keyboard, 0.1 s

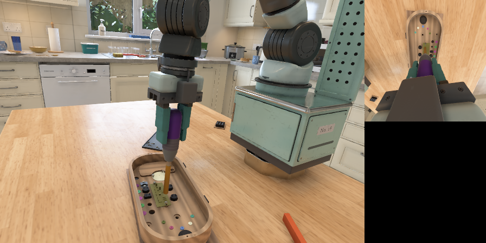R -10 183 414, -4 100 -3, -83 -5 -55, 34. Camera 370, 2 35 94, 100 -7 0

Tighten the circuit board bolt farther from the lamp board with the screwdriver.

> s7 e1 l1 x34
